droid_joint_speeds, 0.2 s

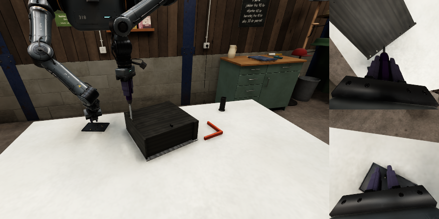R joints 42 9 -106 57 -74 -8 126, 197 -129 36, -55 -16 -82, -28 96 0, 20. L joints 92 21 -120 99 -61 -2 41, 448 107 296, 0 0 -100, 82 -58 0, 27. Torso joints 640. Base. Camera 1208 74 581, -85 24 -46, 28 96 -2

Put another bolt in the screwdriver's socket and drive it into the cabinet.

[0.00, 0.00, 0.00, 0.00, 0.00, 0.00, 0.00, 0.88, 0.00, 0.00, 0.00, 0.00, 0.00, 0.00, 0.00, 1.00, 0.000, 0.000, 0.000, 0.00]
